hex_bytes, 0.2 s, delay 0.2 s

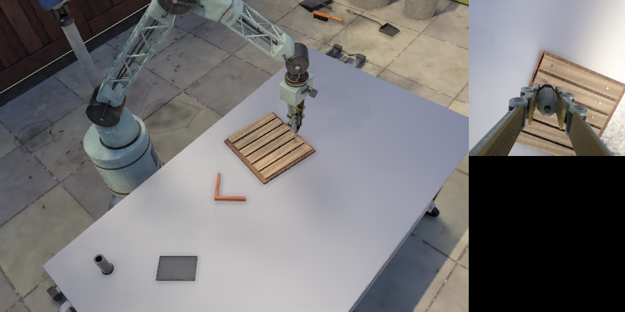R 132 1255 1160, 0 100 -1, -66 -1 -75, 30. Base. Camera 1404, -8 78 62, 99 10 0

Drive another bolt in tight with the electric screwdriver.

800800805800800800EA3800800800
